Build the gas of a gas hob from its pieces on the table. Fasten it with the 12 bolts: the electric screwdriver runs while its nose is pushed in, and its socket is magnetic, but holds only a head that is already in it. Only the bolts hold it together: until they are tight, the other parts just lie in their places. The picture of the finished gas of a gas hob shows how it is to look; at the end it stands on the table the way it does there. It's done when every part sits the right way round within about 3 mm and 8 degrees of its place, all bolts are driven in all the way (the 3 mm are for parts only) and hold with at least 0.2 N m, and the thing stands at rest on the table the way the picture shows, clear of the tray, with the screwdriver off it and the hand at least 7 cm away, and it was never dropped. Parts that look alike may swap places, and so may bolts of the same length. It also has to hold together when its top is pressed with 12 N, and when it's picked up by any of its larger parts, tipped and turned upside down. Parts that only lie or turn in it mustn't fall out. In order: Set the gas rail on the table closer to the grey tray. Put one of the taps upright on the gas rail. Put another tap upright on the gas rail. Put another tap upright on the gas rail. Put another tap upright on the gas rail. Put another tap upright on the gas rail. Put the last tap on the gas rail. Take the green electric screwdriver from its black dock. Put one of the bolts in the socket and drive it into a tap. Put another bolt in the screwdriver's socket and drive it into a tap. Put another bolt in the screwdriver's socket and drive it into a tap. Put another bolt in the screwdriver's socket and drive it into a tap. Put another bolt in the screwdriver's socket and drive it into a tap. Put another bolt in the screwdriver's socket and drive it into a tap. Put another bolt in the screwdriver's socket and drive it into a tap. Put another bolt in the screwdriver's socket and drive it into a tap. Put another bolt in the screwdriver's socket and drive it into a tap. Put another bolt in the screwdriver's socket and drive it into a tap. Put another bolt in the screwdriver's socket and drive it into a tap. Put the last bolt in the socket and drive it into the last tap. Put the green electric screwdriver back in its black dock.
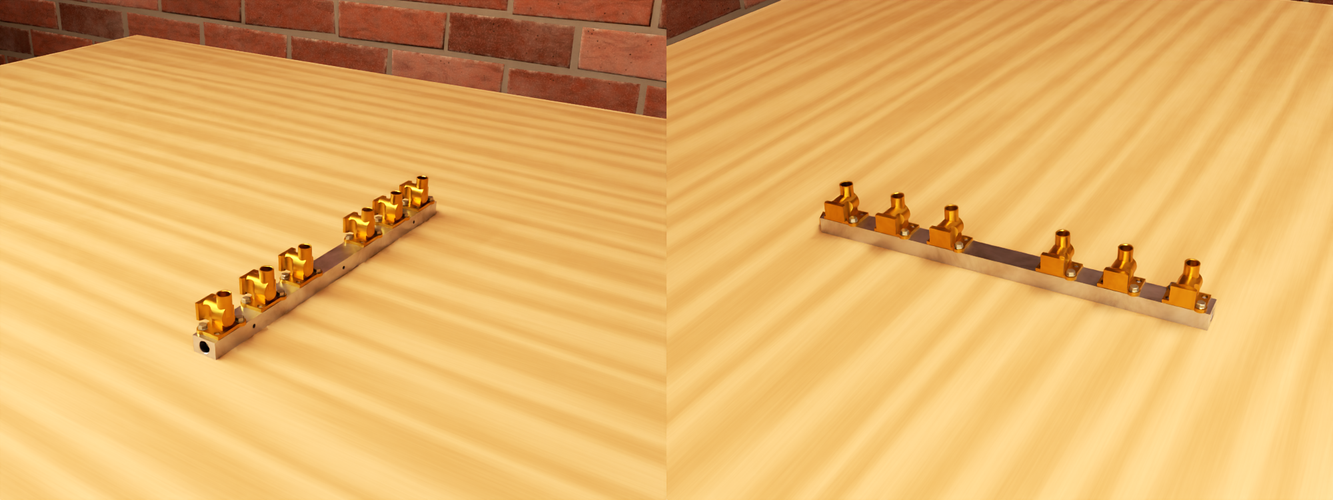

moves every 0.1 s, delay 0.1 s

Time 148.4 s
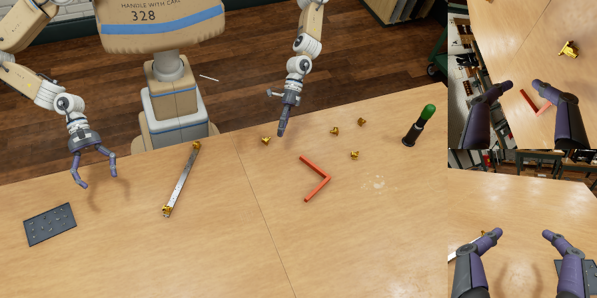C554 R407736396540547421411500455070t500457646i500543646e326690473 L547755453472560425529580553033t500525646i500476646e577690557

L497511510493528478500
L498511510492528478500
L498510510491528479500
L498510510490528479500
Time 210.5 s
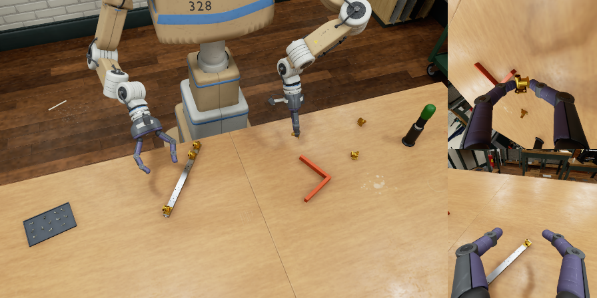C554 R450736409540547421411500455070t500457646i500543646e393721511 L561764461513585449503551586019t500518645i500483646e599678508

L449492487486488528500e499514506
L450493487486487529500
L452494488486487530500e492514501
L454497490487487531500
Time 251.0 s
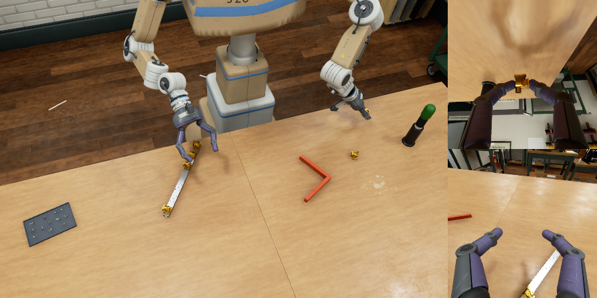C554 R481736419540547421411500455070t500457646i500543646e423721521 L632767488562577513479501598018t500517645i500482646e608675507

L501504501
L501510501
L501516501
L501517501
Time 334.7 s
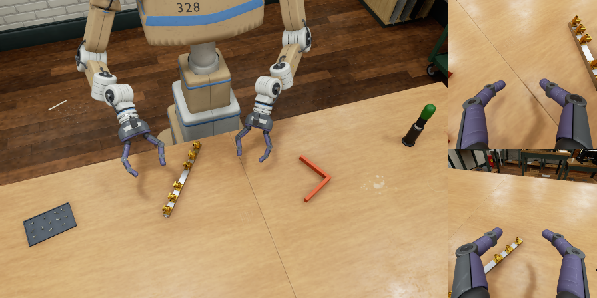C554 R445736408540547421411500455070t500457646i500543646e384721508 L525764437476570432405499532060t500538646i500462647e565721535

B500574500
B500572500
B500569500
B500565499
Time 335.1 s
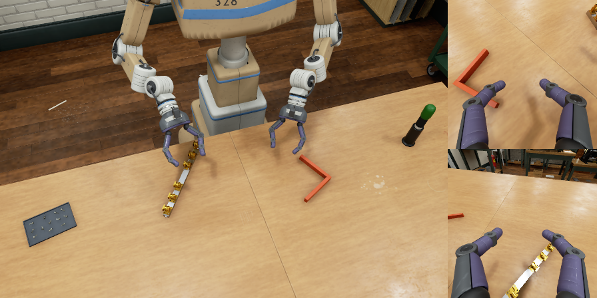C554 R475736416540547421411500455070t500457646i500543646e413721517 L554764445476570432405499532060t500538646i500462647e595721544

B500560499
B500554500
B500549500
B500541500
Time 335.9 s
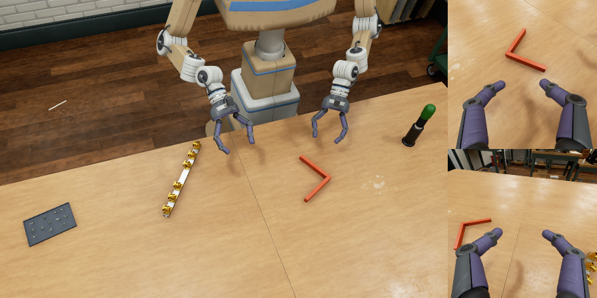C554 R510736427540547421411500455070t500457646i500543646e451721528 L590764456476569432405499532060t500538646i500462647e633721555

hold
hold
hold
hold
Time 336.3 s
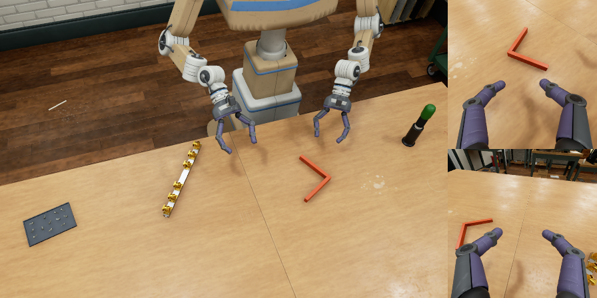C554 R511736427540547421411500455070t500457646i500543646e454721529 L591764456476570432405499532060t500538646i500462647e635721555

hold
hold
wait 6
L504498502499499500500
L510496504497497500500
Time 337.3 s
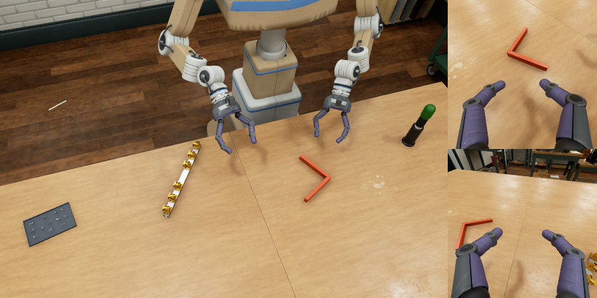C554 R511736427540547421411500455070t500457646i500543646e453721529 L590764456476570432405499532060t500538646i500462647e635721555

L520493506495494499500t500505500i500495500
L531490509491490498500
L541487511488487498500t500510500i500490500
L546487513487486498500t500519500i500480500e520500530
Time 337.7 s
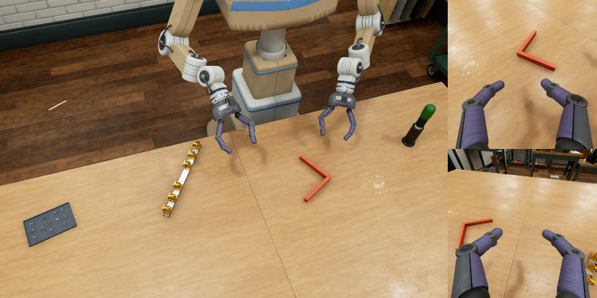C554 R511736427540547421411500455070t500457646i500543646e453721529 L598761457483565426403502524066t500542646i500459647e639722561

L548487512486485498500t500529500i500471500
L548487512485485498500t500523501i500477500
L549486513485484498500i500484499
L548486513485485498500t500506499e505499522
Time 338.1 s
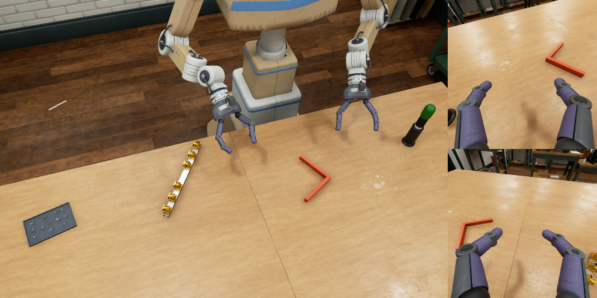C554 R511736427540547421411500455070t500457646i500543646e453721529 L618756461500550413400507504120t500569647i500432647e646722573

L548487512484485498500t500504499
L550487512484485498500t500502499
L549487512484486498500
L548487512483486498500e500500510
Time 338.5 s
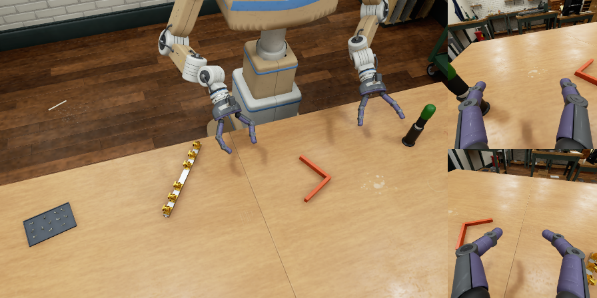C554 R511736427540547421411500455070t500457646i500543646e453721529 L638750466519531407402507482126t500576646i500426647e648722582

L547487512484487498500
L545487511484488498500
L539488510486489498500
L528491508490492499500
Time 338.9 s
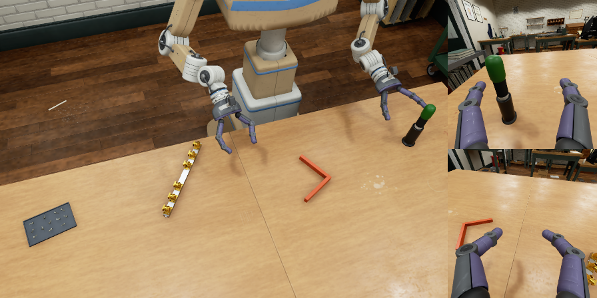C554 R511736427540547421411500455070t500457646i500543646e453721529 L658745470536510407407503465126t500575646i500426647e648722585

L518494505494495499500
hold
L502498501499499500500
hold
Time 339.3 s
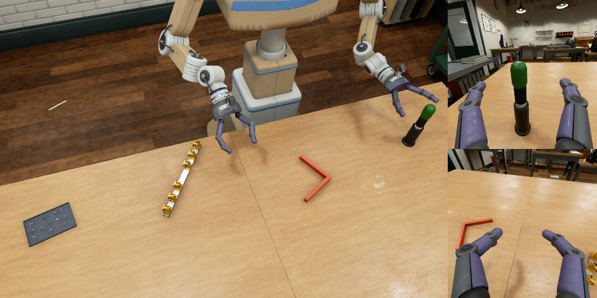C554 R511736427540547421411500455070t500457646i500543646e453721529 L666742472543500410410500457126t500575646i500426647e647722585

hold
hold
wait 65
L500498499
L503498494
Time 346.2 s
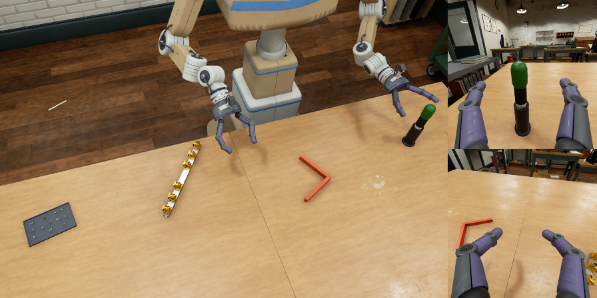C554 R511736427540547421411500455070t500457646i500543646e453721529 L666742472543500410410499457126t500575646i500426647e647722585

L508498487
L513499476
L517499467
L519498463
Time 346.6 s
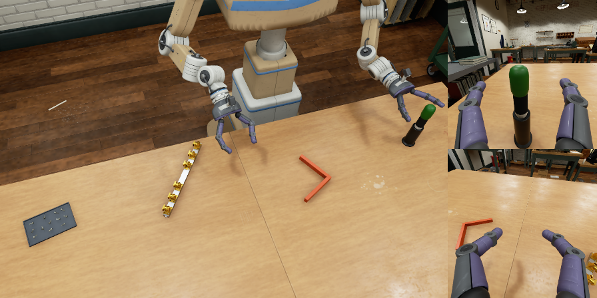C554 R511736427540547421411500455070t500457646i500543646e453721529 L670742464543500410410500457126t500575646i500426647e647722580

L518498465e502494463
L515498471
L511498479
L507498488500500500500
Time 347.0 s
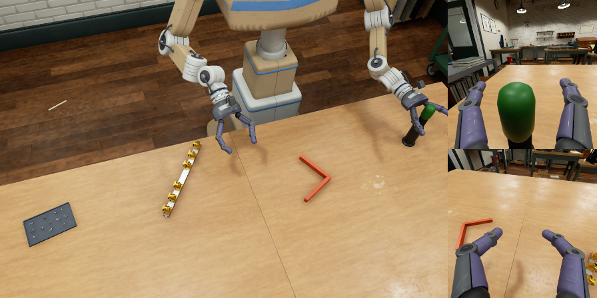C554 R511736427540547421411500455070t500457646i500543646e453721529 L677742450543499410410499457126t500575646i500426647e647721566

L503498494
L501498498
hold
hold
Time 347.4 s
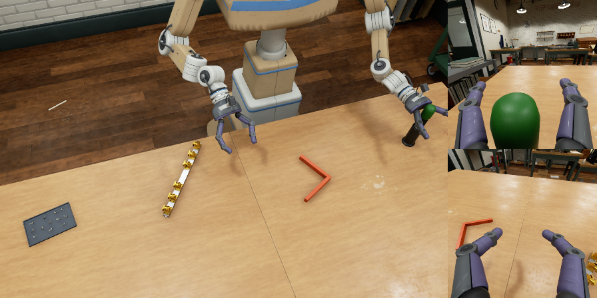C554 R511736427540547421411500455070t500457646i500543646e453721529 L678742447543499410410499457126t500575646i500426647e646720562

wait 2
Lt500499500i500504501
Lt500485504i500548505
Lt500460506i500599476
Lt500439499i500609425
Lt500440490i500561382
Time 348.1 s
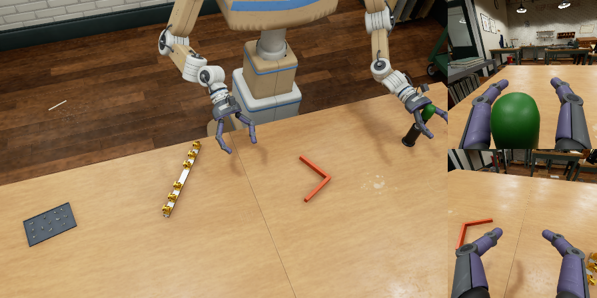C554 R511736427540547421411500455070t500457646i500543646e453721529 L678742447543500410410499457043t500550652i500490646e646720562

Lt500456485i500497389
Li500478410
Li500469423
Lt500479493i500463423
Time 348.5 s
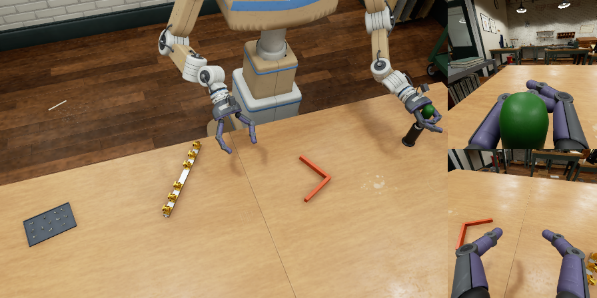C554 R511736427540547421411500455070t500457646i500543646e453721529 L678742447543500410410499457000t500513643i500528595e646720562

Li500474425
Lt500484495i500480428
Lt500490496i500484443
Lt500494498i500482443
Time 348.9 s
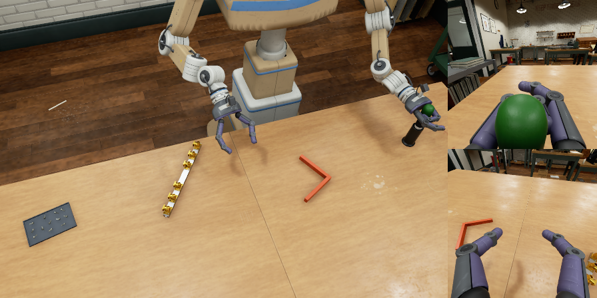C554 R511736427540547421411500455070t500457646i500543646e453721529 L678742447543499410410499457000t500501640i500519575e646720562

Li500478437
Li500478439
Li500474440
Li500475442
Lt500494498i500472443
Li500471443
Li500473442
Li500472445
L500497502i500472443
L500495502i500473445
L500488502i500469446
L499480501
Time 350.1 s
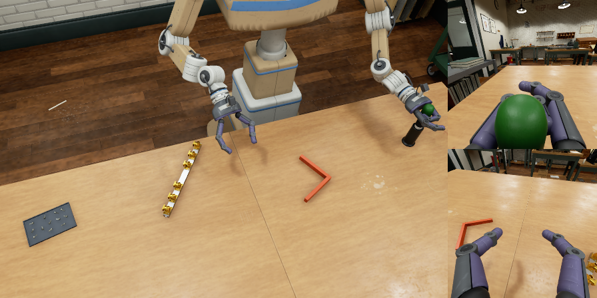C554 R511736427540547421411500455070t500457646i500543646e453721529 L678742448543499410410499457000t500502640i500519574e646720562

L499470501i500473445
L500462501i500470446
L500458501i500471447e518492505
L500457501i500469447
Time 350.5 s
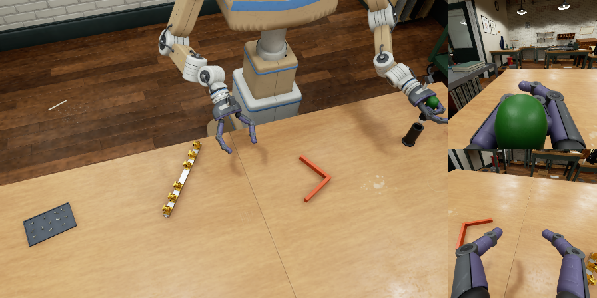C554 R511736427540547421411500455070t500457646i500543646e453721529 L678731448543499410410499457000t500502640i500519574e650719565

L500463501i500471447
L500474501i500471444
L499485501i500473445
L499492501i500471447
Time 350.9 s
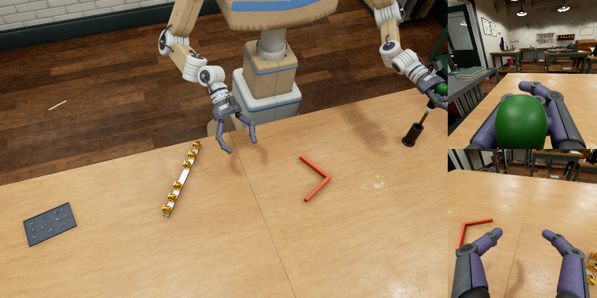C554 R511736427540547421411500455070t500457646i500543646e453721529 L678717448543499410410499457000t500502640i500519574e656716567

Li500471444
Li500469446
Li500470446
Li500471447
L500498501501500501500i500469446
Li500470446
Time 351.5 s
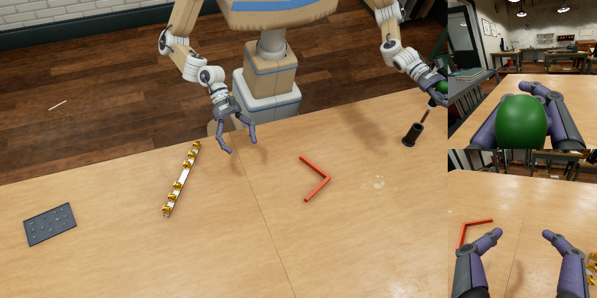C554 R511736427540547421411500455070t500457646i500543646e453721529 L678716448543499410410500457000t500502640i500519574e656716567

Li500471447
Li500469446
Li500470446
Li500471447
Li500469446
Li500470446
Li500471447
Li500469446
Li500470446
Li500471447
Li500469446
Li500470446
Li500471447
Li500469446
Li500470446
Li500471447
Li500469446
Li500470446
Li500471447
Li500469446
Li500470446
Li500471447
Li500469446
Li500470446
Li500471447
Li500469446
Li500470446
Li500471447
Li500469446
Li500470446
Li500471447
Li500469446
L499495501i500470446
L499490500i500471447
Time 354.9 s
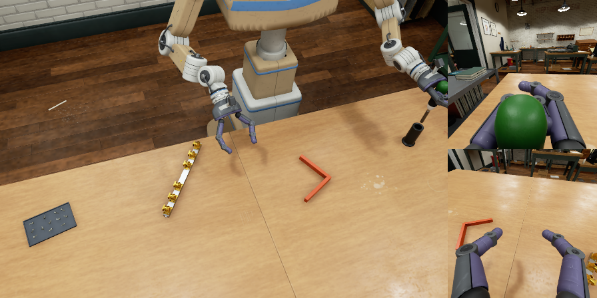C554 R511736427540547421411500455070t500457646i500543646e453721529 L678716448543500410410499457000t500502640i500519574e656716567

R500498501 L500484500i500469446
L500482501i500470446
L499483501i500471447
L499489501i500469446
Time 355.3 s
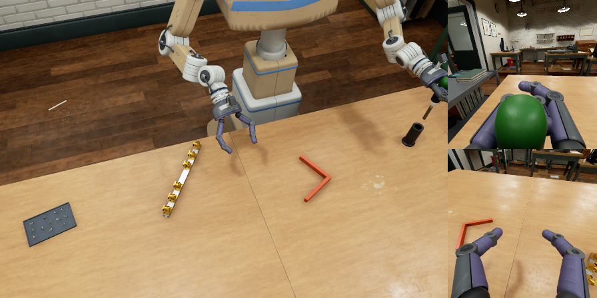C554 R511736427540547421411500455070t500457646i500543646e453721529 L678710448543500410410499457000t500502640i500519574e657715566

L500493501i500470446
Li500471447
Li500469446
Li500470446
Li500471447
Li500469446 B500499500
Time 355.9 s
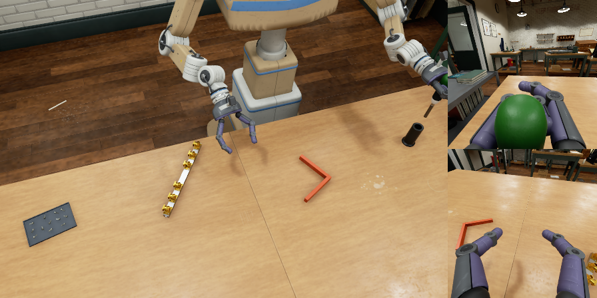C554 R511736427540547421411500455070t500457646i500543646e453721529 L678708448543500410410499457000t500502640i500519574e658714566

Li500470446 B500494501
Li500471447 B499486502
Li500469446 B498478503
Li500470446 B498470504
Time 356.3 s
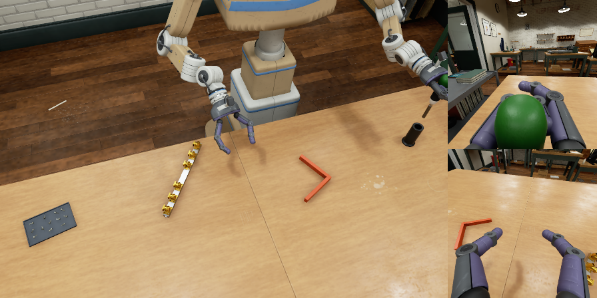C554 R509735426540547421411500455070t500457646i500543646e451721528 L676709447543500410410499457000t500502640i500519574e655714566

Li500471447 B498462504
R498499500 Li500469446 B497455505
Li500470446 B497449506
Li500471447 B496444507
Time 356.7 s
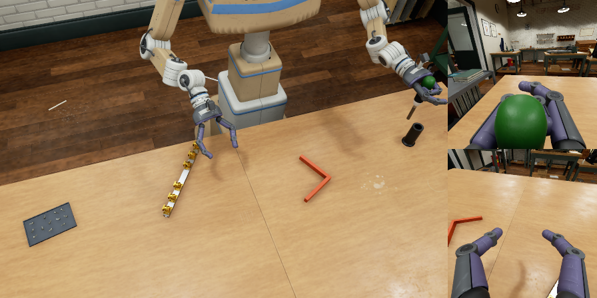C554 R494736422541547422411500454070t500457646i500543646e437721524 L661708445544500410410499456000t500502640i500519574e641714564

Li500469446 B496439508
Li500470446 B496433508
Li500471447 B496430508
Li500469446 B495426509
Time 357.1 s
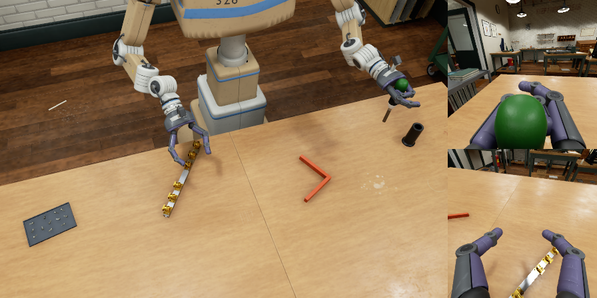C554 R472735415543547423412500452070t500457646i500543646e414721516 L639708442546500411411499454000t500502640i500519574e617714560

Li500470446 B496427509
Li500471447 B496425509
Li500469446 B495426509
Li500470446 B495428509
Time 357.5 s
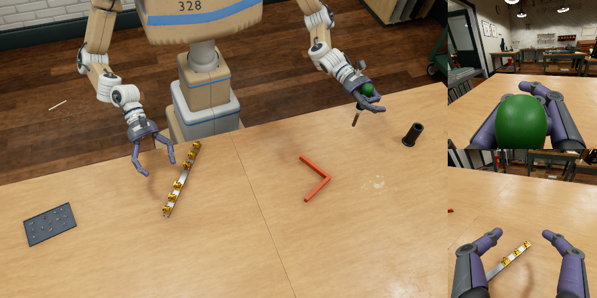C554 R446736406545547424414500449070t500457646i500543646e385721505 L612708437549500413413499451000t500502640i500519574e587714555

L499498502i500471447 B496430509
Li500469446 B496433508
Li500470446 B496436508
Li500471447 B496442507
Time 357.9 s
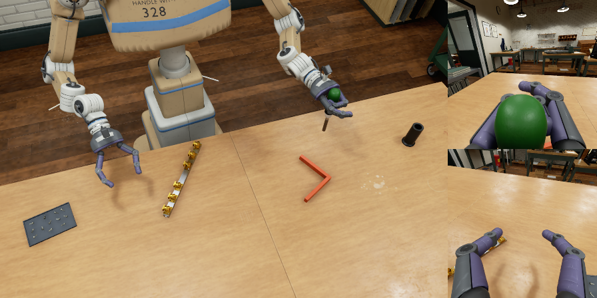C554 R422736397547547425415500447070t500457646i500543646e359721495 L587708433551500414414499449000t500502640i500519574e559714550

Li500469446 B497447506
Li500470446 B497452506
Li500471447 B498460505
Li500469446 B498467504
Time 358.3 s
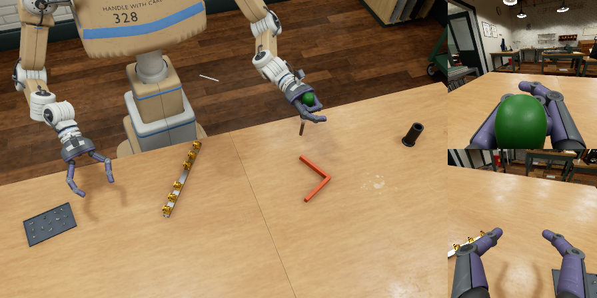C554 R404736390548547426416500446070t500457646i500543646e338721486 L568708429553500415415499447000t500502640i500519574e537714545

Li500470446 B498475503
Li500471447 B499483502
Li500469446 B499491501
Li500470446
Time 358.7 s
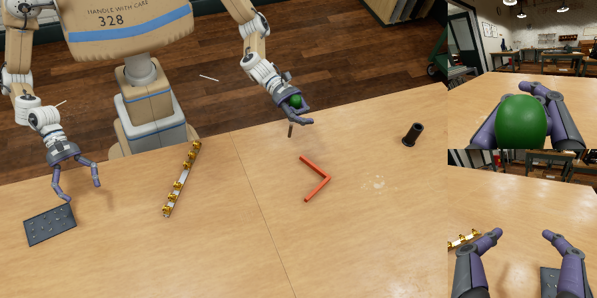C554 R396736387549547426416500445070t500457646i500543646e328721482 L560708427553500415415499447000t500502640i500519574e527714542

Li500471447
Li500469446
Li500470446
Li500471447
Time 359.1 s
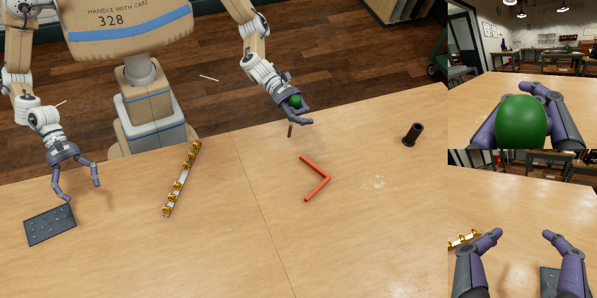C554 R396736387549547426416500445070t500457646i500543646e327721481 L560708427553500415415499447000t500502640i500519574e526714542

Li500469446
Li500470446
Li500471447
Li500469446
Li500470446
Li500471447
R499499501
R499501501e505505501 L499497501i500469447
R499505501e507510502 Li500470447
R500508501e508513502 Li500471447
